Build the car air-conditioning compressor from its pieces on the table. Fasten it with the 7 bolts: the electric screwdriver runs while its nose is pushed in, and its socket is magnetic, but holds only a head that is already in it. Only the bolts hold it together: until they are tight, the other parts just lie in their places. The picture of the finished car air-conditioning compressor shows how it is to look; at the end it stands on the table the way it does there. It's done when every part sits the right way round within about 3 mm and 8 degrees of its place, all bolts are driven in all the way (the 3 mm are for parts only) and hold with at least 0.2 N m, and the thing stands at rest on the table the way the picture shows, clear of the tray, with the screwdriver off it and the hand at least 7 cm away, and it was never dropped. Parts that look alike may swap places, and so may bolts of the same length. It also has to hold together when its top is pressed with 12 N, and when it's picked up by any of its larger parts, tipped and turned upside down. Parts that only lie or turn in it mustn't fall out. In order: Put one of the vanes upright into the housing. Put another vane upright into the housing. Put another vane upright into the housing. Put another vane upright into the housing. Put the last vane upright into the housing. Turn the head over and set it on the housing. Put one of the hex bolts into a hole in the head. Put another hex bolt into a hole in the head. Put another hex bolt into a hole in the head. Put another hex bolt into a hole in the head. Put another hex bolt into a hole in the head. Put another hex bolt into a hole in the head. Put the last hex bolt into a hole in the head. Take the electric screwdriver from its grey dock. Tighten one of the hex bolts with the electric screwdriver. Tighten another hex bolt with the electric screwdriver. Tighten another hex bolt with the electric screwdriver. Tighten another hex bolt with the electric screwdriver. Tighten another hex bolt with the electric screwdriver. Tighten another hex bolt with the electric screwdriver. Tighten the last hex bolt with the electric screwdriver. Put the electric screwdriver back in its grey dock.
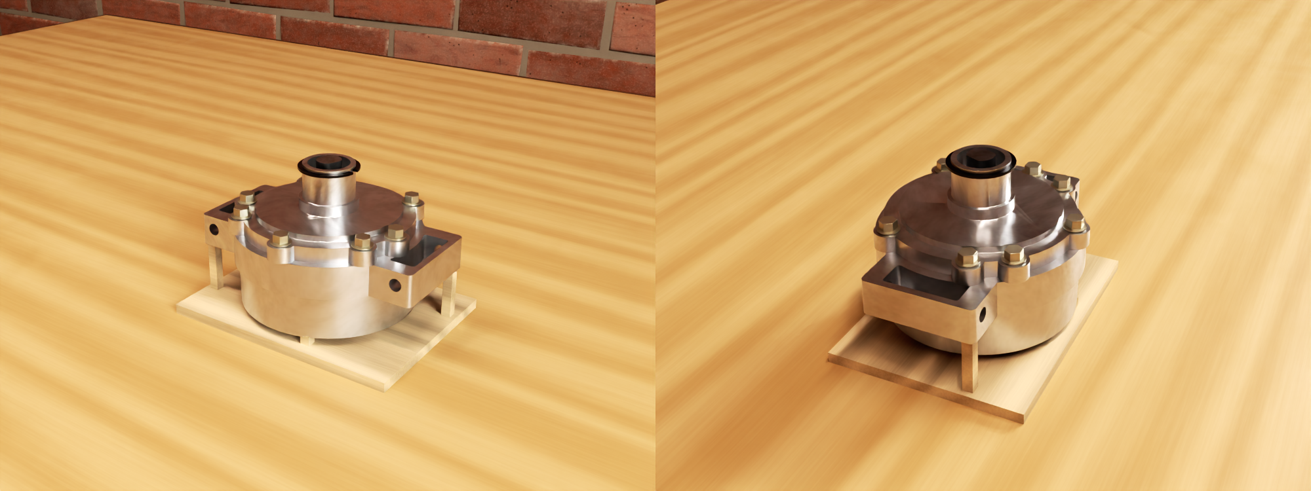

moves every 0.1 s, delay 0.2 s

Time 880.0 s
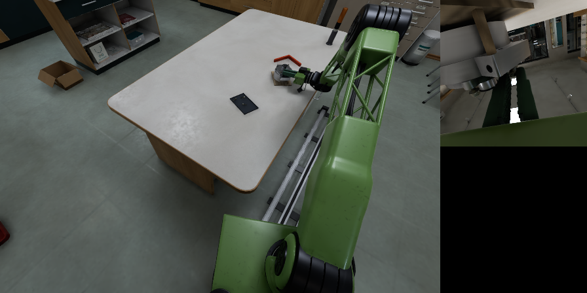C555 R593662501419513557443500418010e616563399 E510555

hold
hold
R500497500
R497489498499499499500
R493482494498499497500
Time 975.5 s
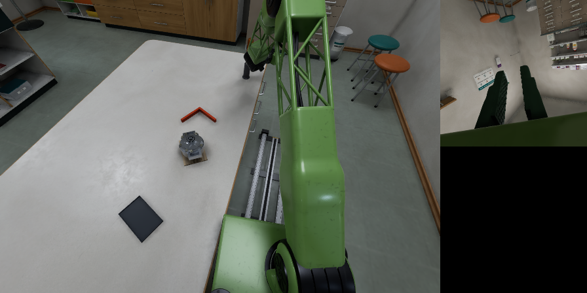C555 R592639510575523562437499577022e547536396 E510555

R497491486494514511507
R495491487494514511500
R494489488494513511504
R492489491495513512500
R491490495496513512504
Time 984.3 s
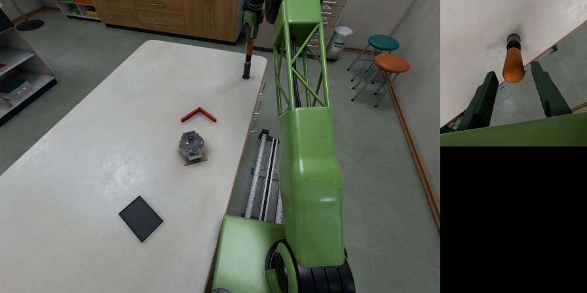C555 R543627514499600501567499574047e549542400 E510555

R499523500
R500519500
R500512500
R501508499
R500504499500500500503
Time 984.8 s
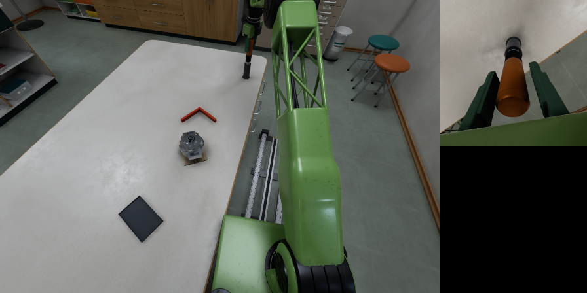C555 R543640514499600501567500574047e548546402 E510555

R500501500
R500500501500500500460
R500500500500500500460
R500500500500500500460
R500500500500500500465
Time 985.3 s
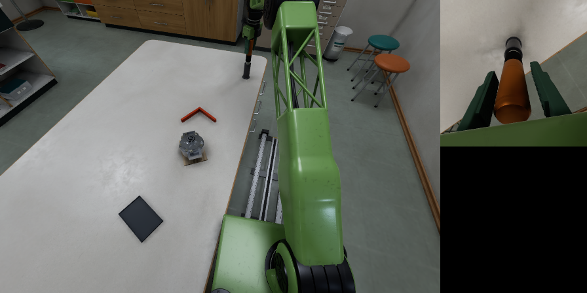C555 R543641514499600501567500574043e548547403 E510555

hold
hold
hold
hold
hold
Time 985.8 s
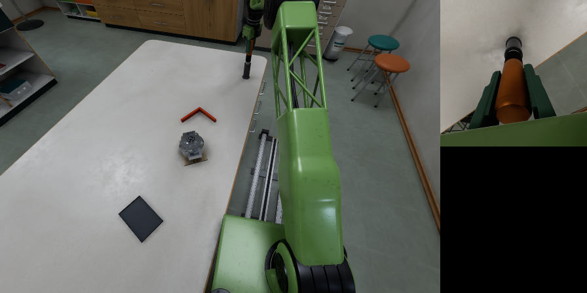C555 R543641514499600501567500574032e549547403 E510555

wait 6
R500496500
R500488500
R501476500
R502465500
R502460500
R500458501
R499462501
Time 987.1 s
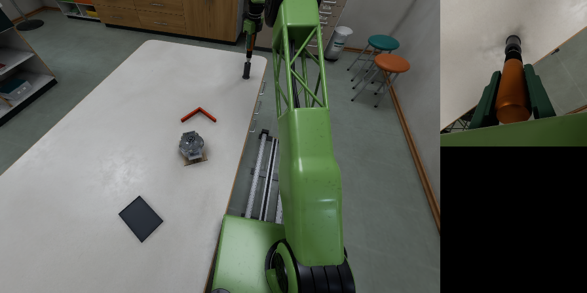C555 R544633514499600501567500574032e549544401 E510555

R499467500
R499472499
R498480499
R498487500
R500491501
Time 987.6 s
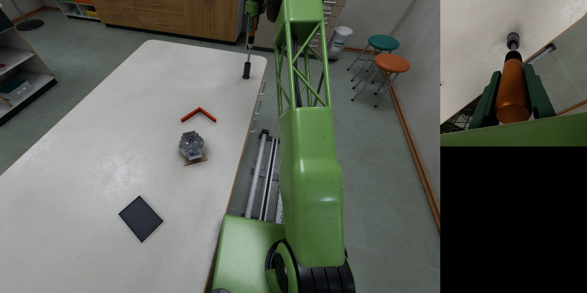C555 R544614514499600501567500574032e549541399 E510555

R500495500
R500498500
hold
hold
hold
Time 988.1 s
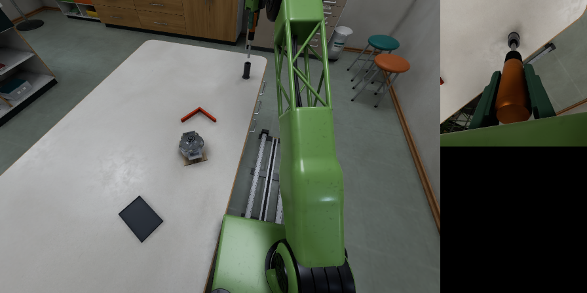C555 R543610514499600501567500574032e549540399 E510555

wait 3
B499500501
B493501504
B484502509
B474503514
B465504520
B457506524
B450508528
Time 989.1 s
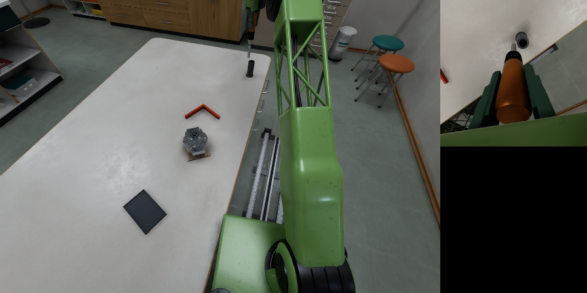C555 R543610514499600501567500574032e548541399 E510555

B443510532
B439512535
B436515537
B434517538
B433519538
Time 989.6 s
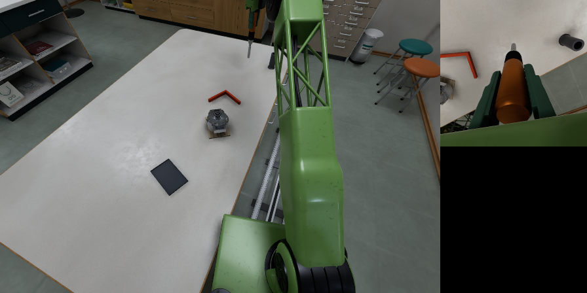C555 R543610514499600501567500574032e549541399 E510555

B435521538
R500499500 B438522537
B441522535
B446522532
B453521529
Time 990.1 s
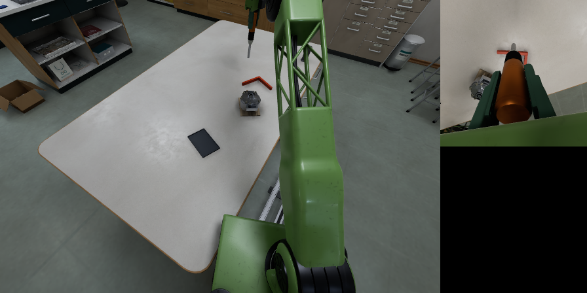C555 R543610514499600501567500574032e549541399 E510555

B460519525
B467516521
B475513516
B484509511
B492504505
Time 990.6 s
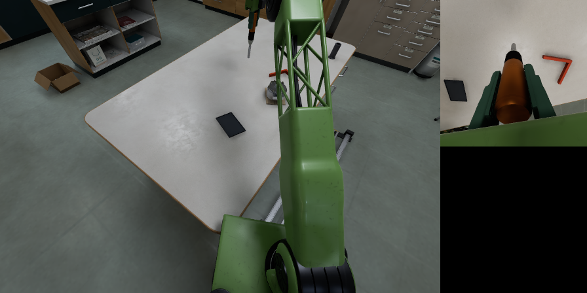C555 R543610514500600501567499574032e549540399 E510555

hold
hold
hold
hold
hold
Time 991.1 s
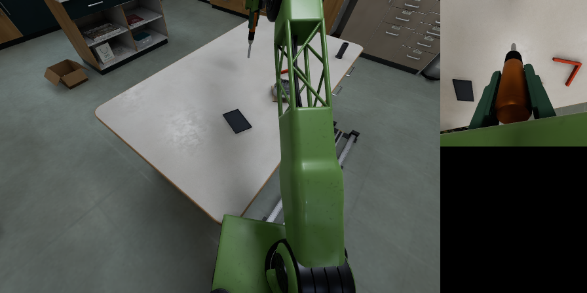C555 R543610514499600501567500574032e549540399 E510555

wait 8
R504499498
R513499493
R524500487
R535500481
R543501478
